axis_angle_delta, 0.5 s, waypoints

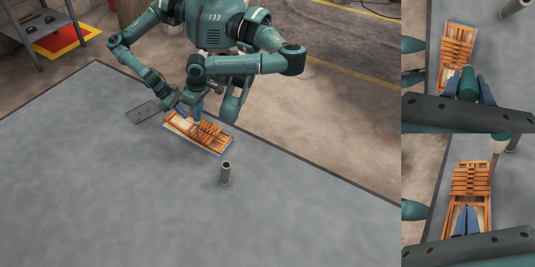R 384 92 841, -13 67 -73, 97 24 5, 2. L 431 190 960, -1 1 -100, 100 1 -1, 34. Base. Camera 1038 621 1704, -53 -37 -76, -57 82 0

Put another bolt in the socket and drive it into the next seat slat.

right position: -0.6 3.5 -3.3; rotation: 0.49 0.57 -0.66 6.1; gripper: 0.0
left position: 0.0 0.0 -0.5; rotation: -0.89 -0.33 -0.32 0.4; gripper: 0.0
base: 0.0 0.0 0.0
